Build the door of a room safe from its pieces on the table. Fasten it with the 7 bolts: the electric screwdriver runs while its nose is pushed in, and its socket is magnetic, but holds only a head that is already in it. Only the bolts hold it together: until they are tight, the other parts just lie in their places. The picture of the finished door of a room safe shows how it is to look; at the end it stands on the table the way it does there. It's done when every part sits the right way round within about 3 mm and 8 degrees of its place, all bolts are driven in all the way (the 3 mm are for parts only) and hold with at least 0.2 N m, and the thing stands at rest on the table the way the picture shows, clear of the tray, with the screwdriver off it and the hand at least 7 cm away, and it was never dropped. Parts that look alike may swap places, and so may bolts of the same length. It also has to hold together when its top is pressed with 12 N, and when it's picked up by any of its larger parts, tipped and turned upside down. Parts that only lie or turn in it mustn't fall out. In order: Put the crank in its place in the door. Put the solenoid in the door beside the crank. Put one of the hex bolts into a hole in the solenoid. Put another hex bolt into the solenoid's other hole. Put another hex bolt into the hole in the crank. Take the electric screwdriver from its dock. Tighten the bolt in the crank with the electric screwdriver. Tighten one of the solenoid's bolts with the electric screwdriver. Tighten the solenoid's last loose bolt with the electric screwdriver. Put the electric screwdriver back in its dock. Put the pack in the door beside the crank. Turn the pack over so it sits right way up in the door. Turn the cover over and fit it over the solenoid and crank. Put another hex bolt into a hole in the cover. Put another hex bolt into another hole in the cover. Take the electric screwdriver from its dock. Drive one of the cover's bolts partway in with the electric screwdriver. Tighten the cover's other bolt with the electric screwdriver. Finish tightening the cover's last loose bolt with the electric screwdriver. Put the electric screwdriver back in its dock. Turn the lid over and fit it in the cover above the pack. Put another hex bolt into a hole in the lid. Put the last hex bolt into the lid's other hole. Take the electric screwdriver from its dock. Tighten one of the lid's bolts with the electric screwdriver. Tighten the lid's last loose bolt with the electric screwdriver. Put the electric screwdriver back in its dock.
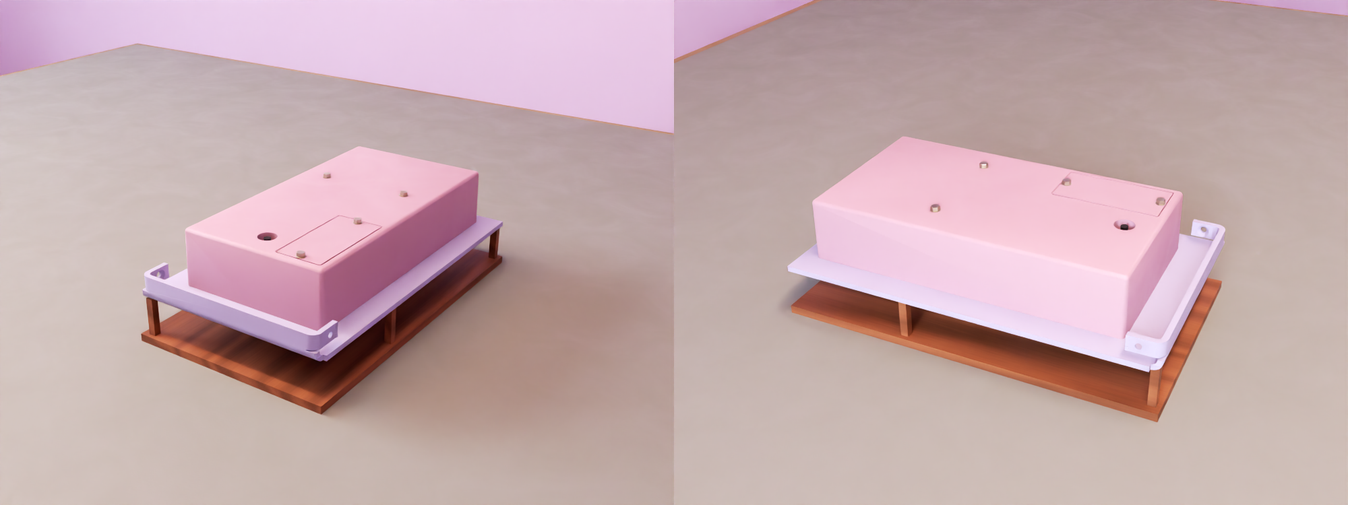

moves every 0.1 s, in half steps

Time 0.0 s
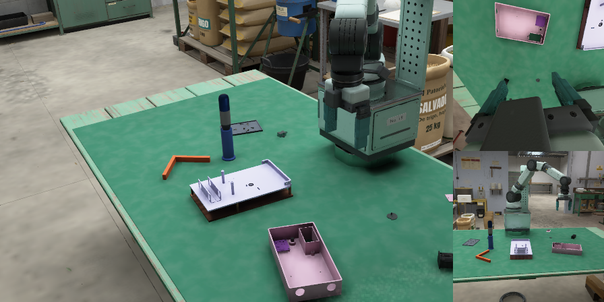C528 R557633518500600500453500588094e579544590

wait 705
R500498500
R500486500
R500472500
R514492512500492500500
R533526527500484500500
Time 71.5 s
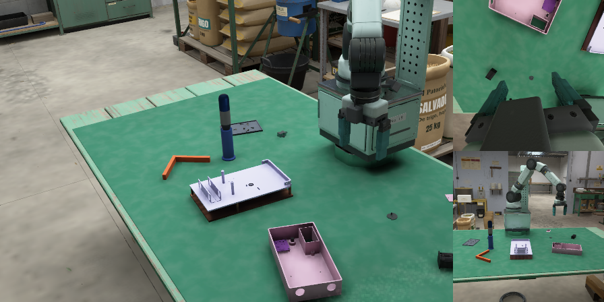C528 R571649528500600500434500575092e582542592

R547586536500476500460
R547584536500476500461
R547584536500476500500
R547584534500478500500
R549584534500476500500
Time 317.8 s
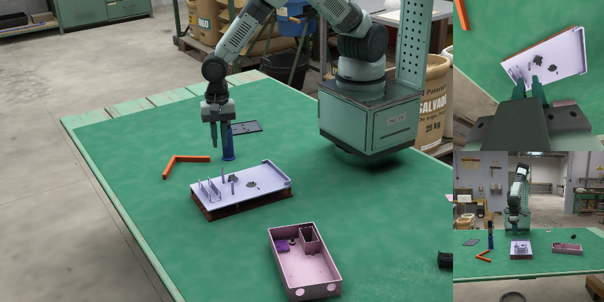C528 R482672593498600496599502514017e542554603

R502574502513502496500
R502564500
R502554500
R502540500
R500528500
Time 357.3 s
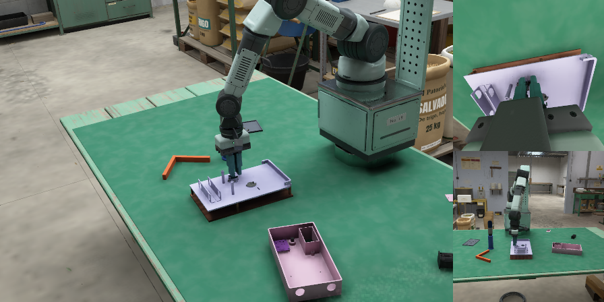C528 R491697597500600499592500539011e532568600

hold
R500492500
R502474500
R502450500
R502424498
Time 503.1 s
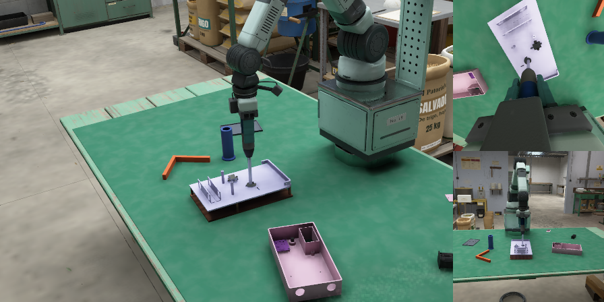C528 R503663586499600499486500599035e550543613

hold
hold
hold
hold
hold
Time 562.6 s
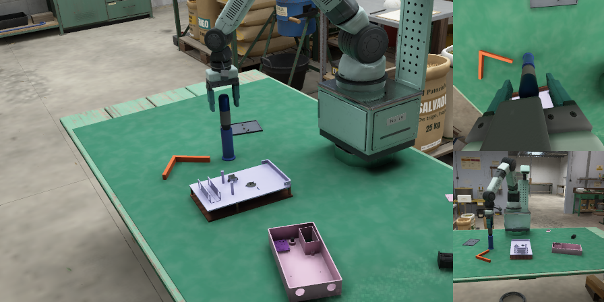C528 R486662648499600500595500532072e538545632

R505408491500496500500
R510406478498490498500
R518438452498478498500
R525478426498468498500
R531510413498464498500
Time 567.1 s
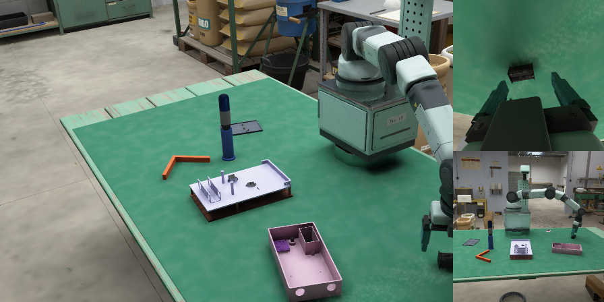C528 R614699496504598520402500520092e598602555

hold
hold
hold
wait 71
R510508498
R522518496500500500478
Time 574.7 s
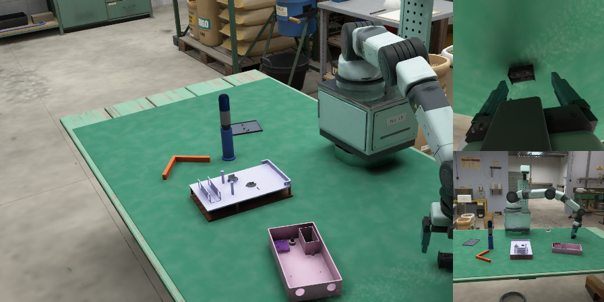C528 R615700496504598520402500521092e599603555

R522530498
R512534498
R502530500
R502524500
R500514500
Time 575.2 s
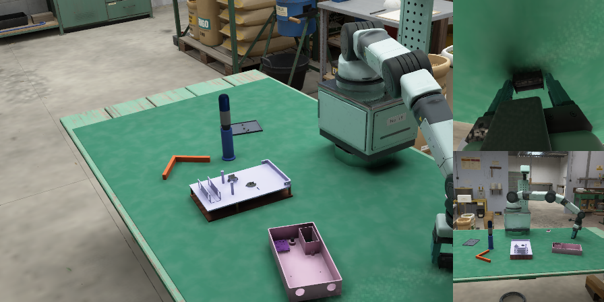C528 R618707495504598520402500521070e601611554

hold
hold
hold
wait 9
R500500500500498500460
R500500500500498500460
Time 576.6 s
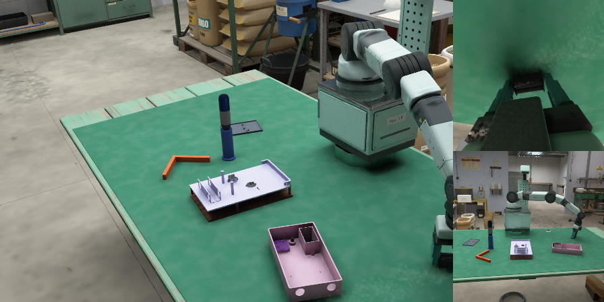C528 R617708495504598520402500520061e601611554

R502500500500500500460
R500500500500500500460
R500500500500500500490
R500500500500500500490
R500500500500500500490
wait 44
R500492500
R500476500
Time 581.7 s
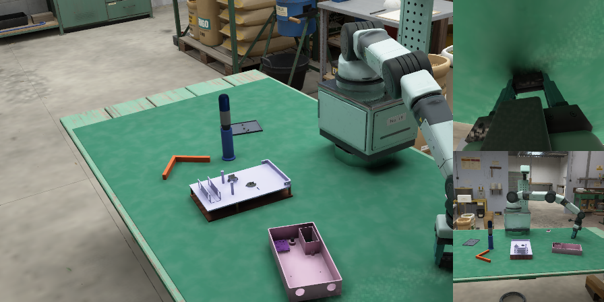C528 R618707495504598520402500520057e601611554

R498454500
R492434503
R472432513500498500500
R442448529502494500500
R420468541502492500500
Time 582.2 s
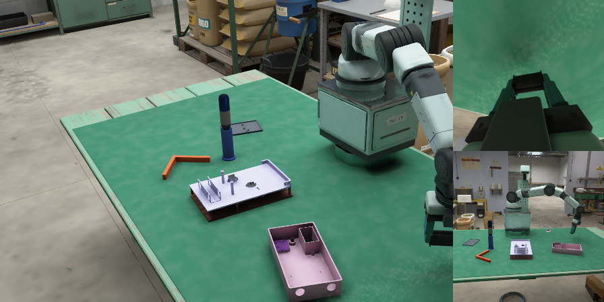C528 R609692500504598520401500517057e596595556

R409480549500490500500
R409490551500490500500
R408494551502490500500
R409494549502490500500
R408492551500490500500
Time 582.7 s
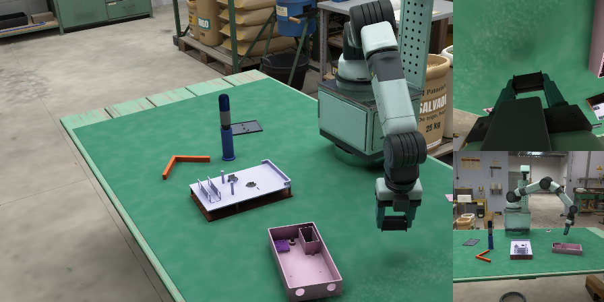C528 R584690513502598520400501508057e581580562

R409492551500492500500
R408492553500490502500
R410494555500490502500
R411496559502490500500
R416498564502490500500
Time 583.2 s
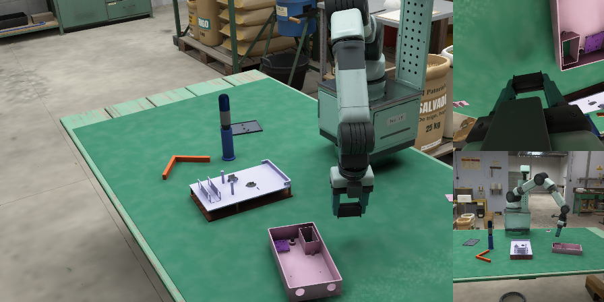C528 R560688528500598521400501499057e567572570

R421498571500488500500
R426498574500488500500
R430498575500488500500
R434500577500488500500
R432498577500488500500
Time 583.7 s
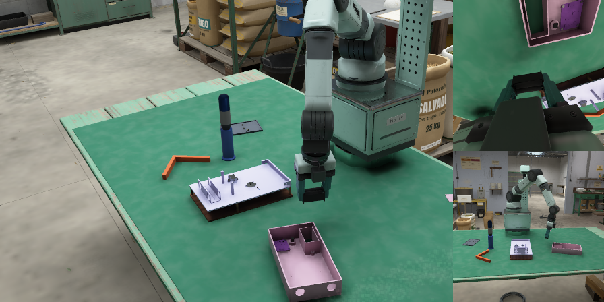C528 R541688548498598520401501487057e556564580

R431498579502490500500
R435500579502488502500
R436502583500488502500
R440500584500488500500
R444502585502488500500
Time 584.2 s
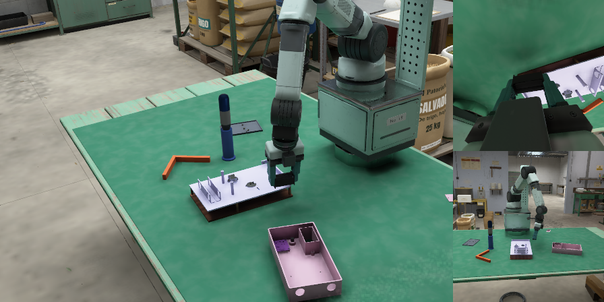C528 R524688570495598520403500476057e546560592

R445504589502486500500
R448504584500486500500
R448504584500486500500
R449506580500488500500
R455510569500490500500
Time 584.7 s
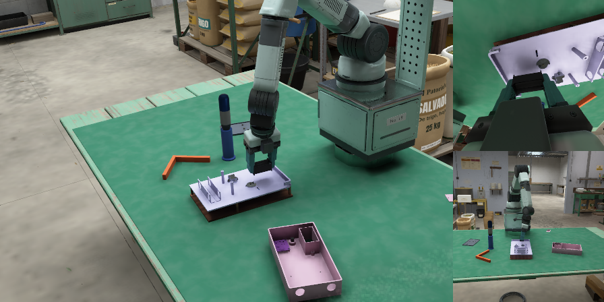C528 R510690593493598520407501465057e538558604

R466516559500492500500
R478524538500494502500
R488528522500496502500
R494528509
R496520503
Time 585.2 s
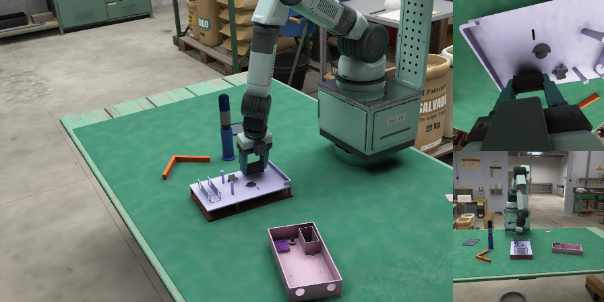C528 R505697600492598520408500461057e533562605

R498510500
hold
hold
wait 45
R498502498
R498504498
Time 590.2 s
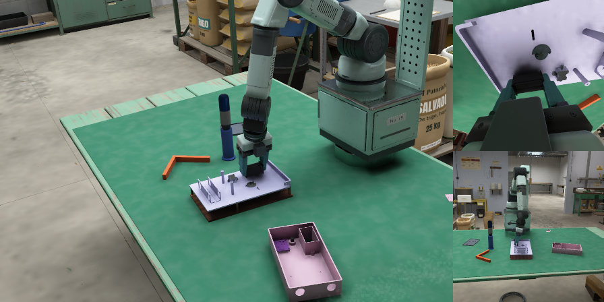C528 R505697600492598519408500461057e532563605

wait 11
R500502500
hold
R500502500
hold
R500502500
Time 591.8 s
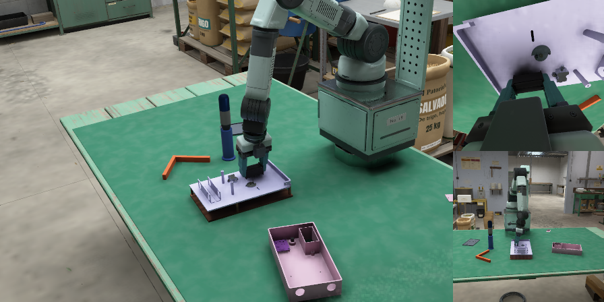C528 R505698600492598520408500461057e532564604

hold
hold
hold
hold
hold
hold
hold
hold
hold
hold
hold
hold
hold
hold
hold
hold
hold
hold
hold
hold
hold
hold
hold
hold
hold
hold
hold
hold
hold
hold
hold
hold
hold
hold
hold
hold
hold
R500502500500500500514
R500502500500500500513
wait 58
R500498500
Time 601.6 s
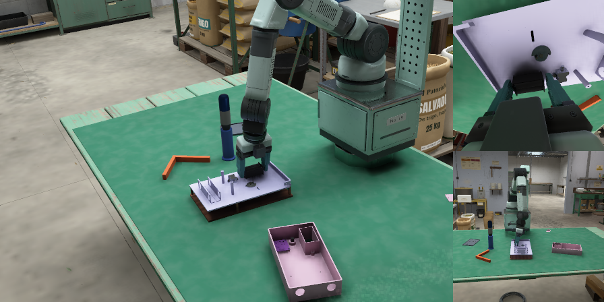C528 R505698600492598519408500461070e532564604

R500488500
R500474500
R500456498
R497446496
R489458482
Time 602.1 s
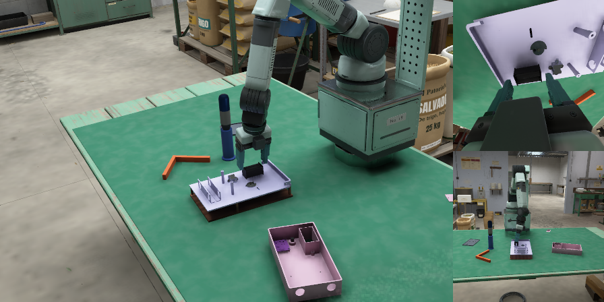C528 R505690600492598519408500461070e534557609

R479480463
R474496456
R477502461
R481504471
R488504476
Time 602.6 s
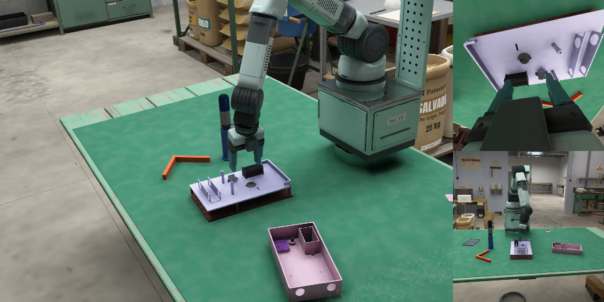C528 R499688590492598520408500461070e533560608

R494502487
R497500494
hold
hold
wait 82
R500490500
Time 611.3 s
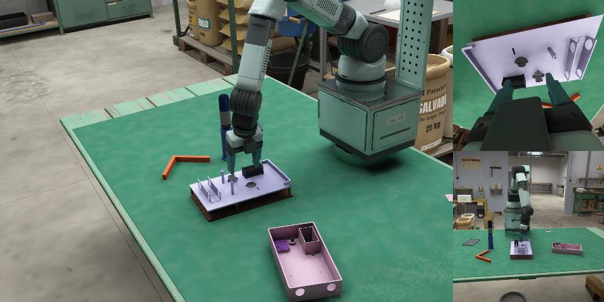C528 R498688589492598519408500461070e532561608

R500476502
R504472511
R512478524
R521494537
R524510544
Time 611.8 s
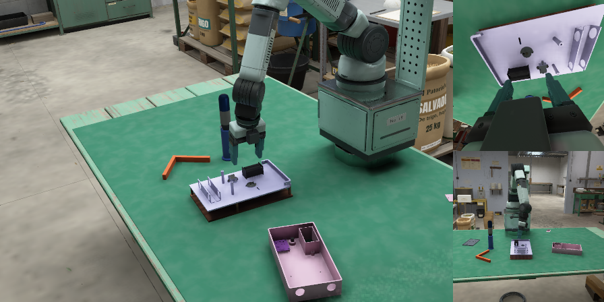C528 R501683595492598519408500461070e535555611

R524522542
R519526529500502500506
R511526518
R505522507
R502514502
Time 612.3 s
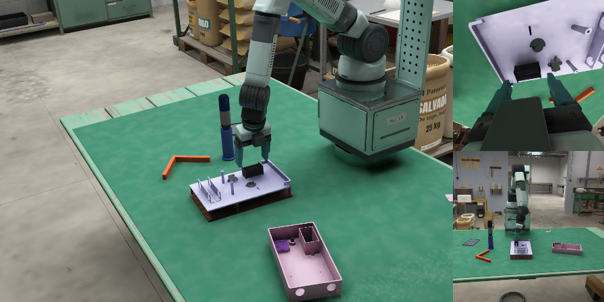C528 R505689600492598520408500462076e534557610

hold
hold
hold
hold
hold
hold
hold
R500502500
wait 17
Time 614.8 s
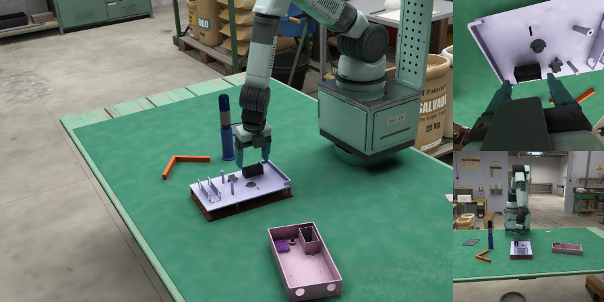C528 R505690600492598520408500462076e534557609

R500510500
R500522500
R500530500
R502532500
R502524498498498500500
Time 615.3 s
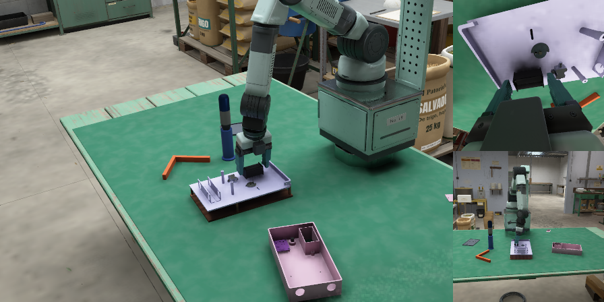C528 R505696600492598520408500461076e532562606

R500516498
R500508498500500500500
hold
hold
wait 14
R500500500500500500460
